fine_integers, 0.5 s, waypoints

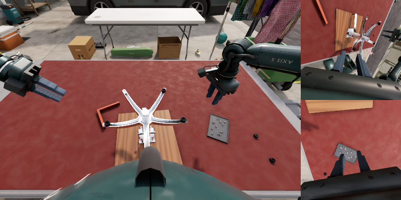R 488 -260 199, 0 1 -100, 97 26 0, 32. L 408 296 298, 0 -71 -71, 0 -71 71, 30. Base. Head 0 47. Camera 109 0 596, 68 0 -73, 0 -100 0
48776,-26036,19916,-19087,-24869,-47,3249,40843,29629,29835,23545,-24,-51,2985,0,0,0,9,8215

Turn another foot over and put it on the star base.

43776,-44196,12219,-23391,-20976,49,3250,40852,29644,29791,23548,-19,-53,2985,-1,6,0,18,8205
